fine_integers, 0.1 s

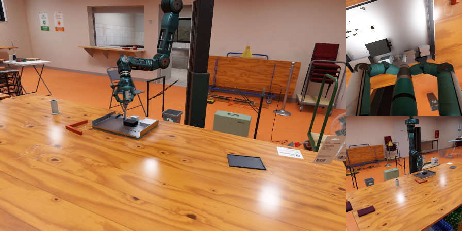R 356 230 118, 4 -4 -100, 27 -96 5, 24, tips 0 -21 135, 18 10 134, -17 10 134. Base. Camera 231 1474 494, -12 -93 -34, -99 11 5
35589,22954,11787,30675,4215,520,2414,0,-2067,13463,1766,1019,13382,-1737,1003,13376,0,0,0

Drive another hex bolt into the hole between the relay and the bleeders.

35593,22962,12207,30679,4214,531,895,50,-681,12465,400,-660,11911,-837,503,12844,21,0,3
